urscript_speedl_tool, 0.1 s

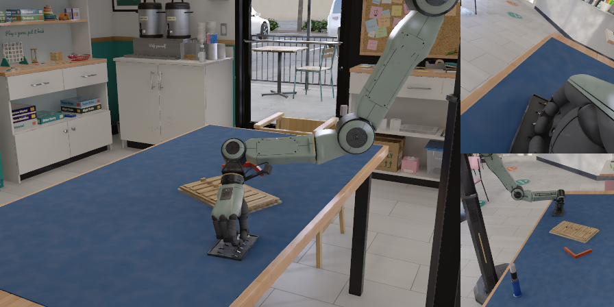R 26 632 1280, 22 97 -10, -41 0 -91, 0, tips 22 44 129, 24 70 131, 8 52 90, -13 49 79. Base. Camera 637, 0 28 96, 100 1 0

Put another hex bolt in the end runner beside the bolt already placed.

speedl(in_tool([0.001, 0.001, 0.020, 0.00, 0.00, 0.00]), a=5)
rq_move(255)
set_thumb([0.000, 0.000, 0.000])
set_index([0.000, 0.000, 0.000])
set_middle([0.000, 0.000, 0.000])
set_ring([0.000, 0.000, 0.000])
set_base([0.000, 0.000, 0.00])
